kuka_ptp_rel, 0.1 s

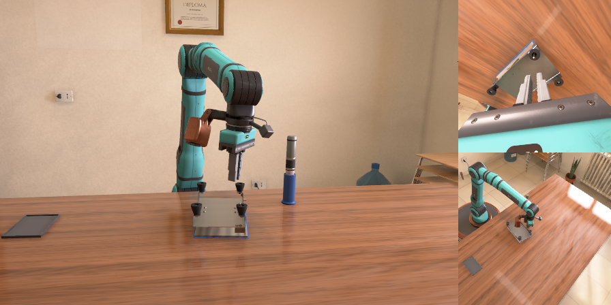R joints 19 8 94 -3 81 136, 684 -230 161, -8 -3 -100, 43 -90 -1, 11. Base. Camera 1427 -802 418, -78 58 -21, 59 80 2

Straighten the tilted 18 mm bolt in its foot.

PTP_REL {A1 0.08, A2 0.12, A3 0.66, A4 0.57, A5 -1.30, A6 1.99}
